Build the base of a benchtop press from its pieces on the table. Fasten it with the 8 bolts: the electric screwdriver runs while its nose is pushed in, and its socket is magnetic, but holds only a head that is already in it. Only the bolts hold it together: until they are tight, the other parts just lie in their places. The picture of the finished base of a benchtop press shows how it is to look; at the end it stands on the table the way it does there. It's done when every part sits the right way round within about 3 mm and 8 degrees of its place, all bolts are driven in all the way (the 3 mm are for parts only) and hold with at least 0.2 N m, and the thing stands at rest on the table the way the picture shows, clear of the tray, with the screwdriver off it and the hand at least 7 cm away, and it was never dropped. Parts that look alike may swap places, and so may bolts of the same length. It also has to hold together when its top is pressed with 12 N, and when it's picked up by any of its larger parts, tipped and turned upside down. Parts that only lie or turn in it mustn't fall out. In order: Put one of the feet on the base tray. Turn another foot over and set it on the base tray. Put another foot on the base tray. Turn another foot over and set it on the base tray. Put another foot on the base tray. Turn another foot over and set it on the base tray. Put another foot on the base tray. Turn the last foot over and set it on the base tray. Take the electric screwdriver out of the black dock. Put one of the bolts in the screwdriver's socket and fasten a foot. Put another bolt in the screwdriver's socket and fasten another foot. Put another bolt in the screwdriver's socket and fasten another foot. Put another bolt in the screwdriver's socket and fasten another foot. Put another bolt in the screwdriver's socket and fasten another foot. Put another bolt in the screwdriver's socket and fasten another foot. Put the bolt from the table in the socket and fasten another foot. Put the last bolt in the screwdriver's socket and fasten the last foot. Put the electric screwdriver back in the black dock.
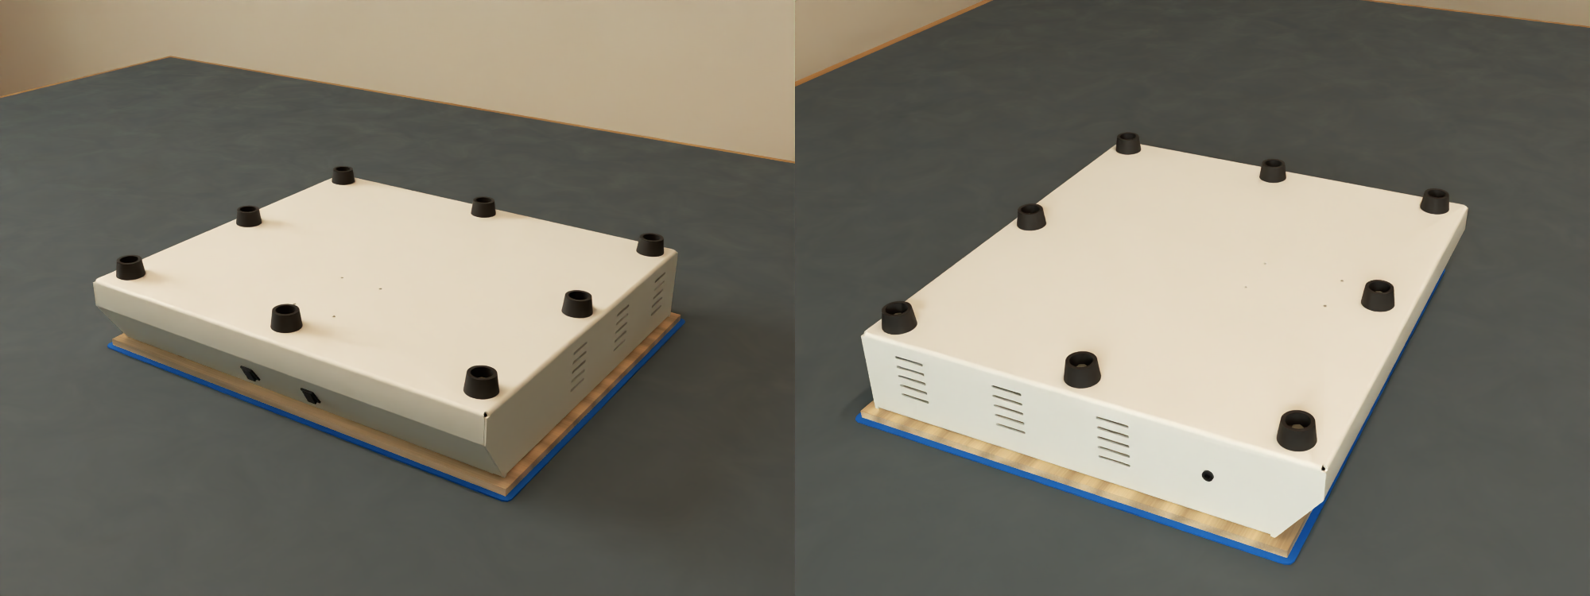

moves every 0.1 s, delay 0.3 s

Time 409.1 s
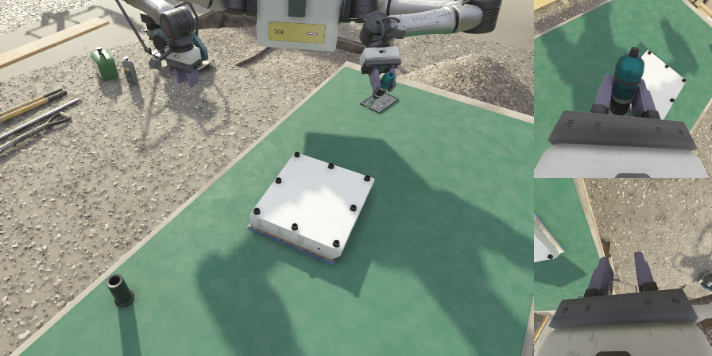C544 R441649501500600500411500546035e389595568 L584634471512553416401500486031e657604526

B487483581
B487484580
B487486579
B487488577
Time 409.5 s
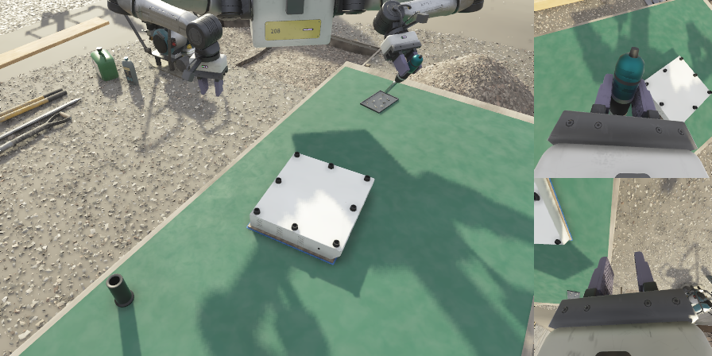C544 R462649488500600500402500522035e395595539 L608634496533553422408500462031e664604567

B487490575
B487492573
B488493571
B489493569
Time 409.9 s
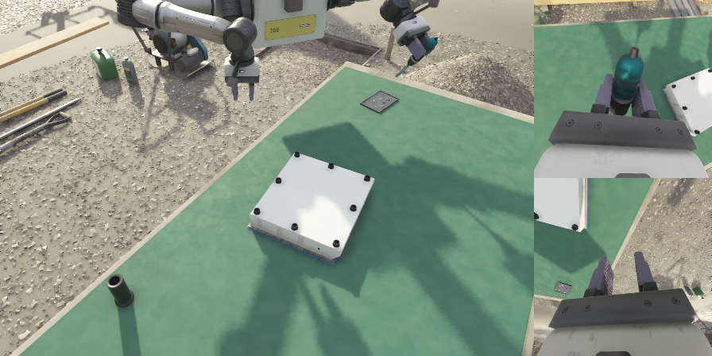C544 R487649482500600500400500498035e409595515 L627634524550553432420500441031e664604607

B490495566
B491497564
B492497562
B493497558
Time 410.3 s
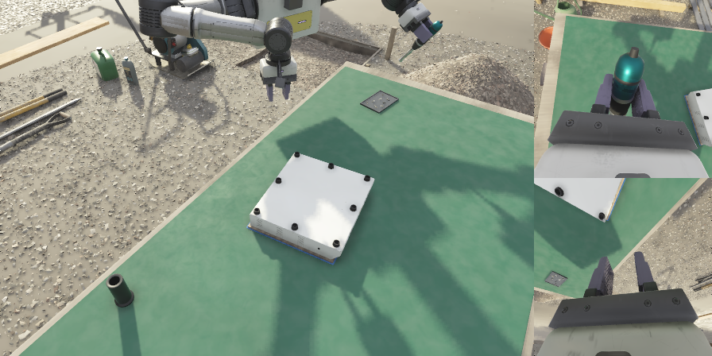C544 R511649483500600500403500476035e428595498 L639634554564553444434500425031e657604644

B494498555
B495499552
B495500550
B496500546
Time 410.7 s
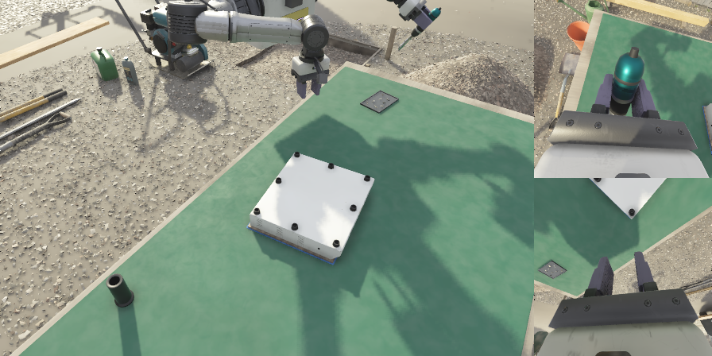C544 R534649488500600500409500459035e450595487 L646634581573553457449500414031e647604673

B497499542
B497500539
B498500536
B499500532
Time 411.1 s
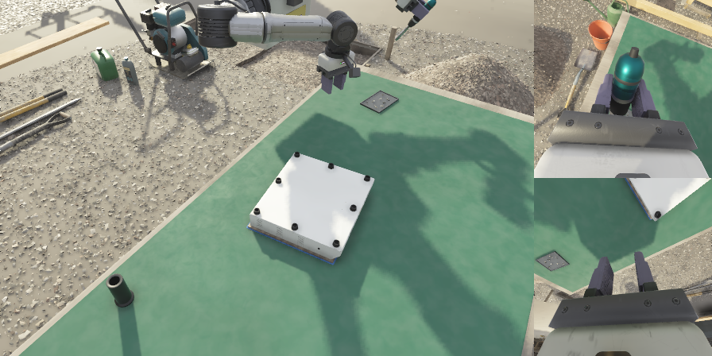C544 R552649495500600500416500446035e469595481 L649634604579553468463500407031e636604695

B499500528
B499500525
B499500522
B499500518
